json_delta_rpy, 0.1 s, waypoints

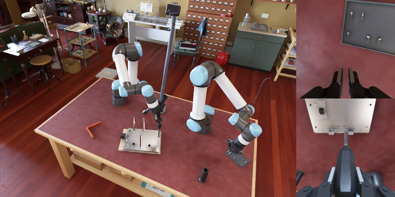R 361 129 232, -11 32 -94, -94 -34 -1, 32. L 297 660 95, -3 -29 -96, 42 86 -28, 10. Camera 1371 488 1252, -72 -33 -61, -42 91 2

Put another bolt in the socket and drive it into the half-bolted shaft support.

{"right": {"position": {"x": 0.2, "y": -0.2, "z": 0.9}, "rotation": {"roll": 0.1, "pitch": -0.1, "yaw": 0.0}, "grip": 0.26}, "left": {"position": {"x": -8.4, "y": 46.3, "z": -29.6}, "rotation": {"roll": 13.2, "pitch": -2.3, "yaw": -8.3}}}
